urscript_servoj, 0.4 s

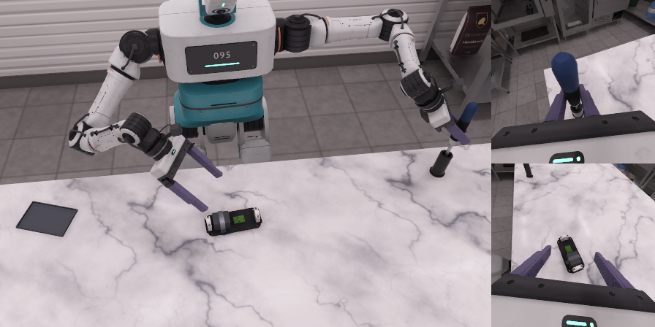R joints 37 38 -26 122 72 -84 170, 458 -80 905, 30 64 -71, 90 -43 0, 109. L joints 92 94 -91 108 43 -90 88, 395 680 933, 20 71 -68, 96 -27 0, 30. Torso joints 277. Base. Camera 1164 -101 1821, -65 11 -76, 16 99 0
servoj([0.6445, 0.6561, -0.4529, 2.1288, 1.2584, -1.4601, 2.9630]) # right
rq_move(37) # right
servoj([1.6087, 1.6361, -1.5868, 1.8853, 0.7492, -1.5711, 1.5403]) # left
rq_move(194) # left
set_torso([0.277])
set_base([0.000, 0.000, 0.0000])

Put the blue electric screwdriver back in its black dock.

servoj([0.6432, 0.6572, -0.4519, 2.1297, 1.2591, -1.4594, 2.9625]) # right
servoj([1.5191, 1.6291, -1.6522, 1.8779, 0.7026, -1.4700, 1.6523]) # left
rq_move(255) # left
set_base([0.000, 0.000, 0.0001])
